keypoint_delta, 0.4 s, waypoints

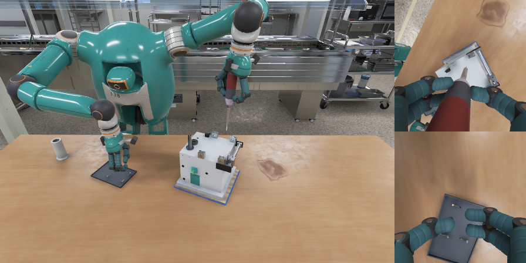R -271 547 622, 11 99 2, -6 3 -100, 13, tips 0 -16 129, 12 14 131, -12 14 130. L 107 283 642, -9 99 13, 54 16 -83, 21, tips 0 20 129, 12 -17 130, -12 -20 130. Base. Camera 607, 0 54 84, 100 0 0

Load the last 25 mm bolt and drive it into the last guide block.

R505515510470502490473500499t500500500i500500500m500500500 L520527508492499513508503488t500488493i500511494m500510496 B500500500
